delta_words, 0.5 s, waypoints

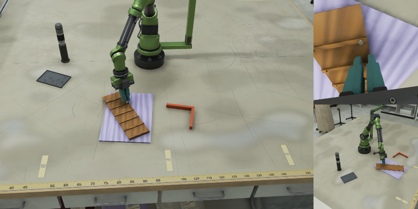R -122 1042 1149, 13 97 -19, 87 -2 49, 11. Camera 1079, 2 68 73, 100 -2 0

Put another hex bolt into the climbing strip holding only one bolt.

R left 37 up 31 away 17 tipnear 2 cw 27 tipright 2
